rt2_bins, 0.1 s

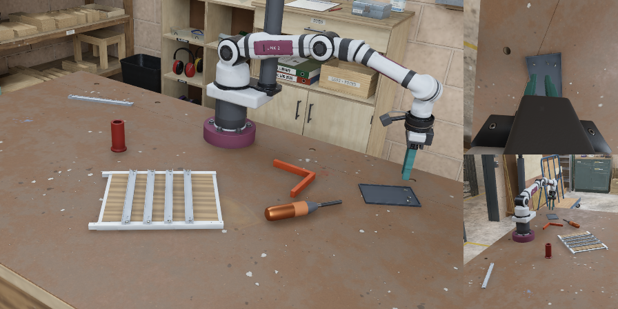R 22 566 73, -9 -1 -100, 95 31 -9, 17. Camera 1260 739 690, -77 -44 -46, -52 85 6

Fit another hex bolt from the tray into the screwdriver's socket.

0 122 130 122 129 125 140 201
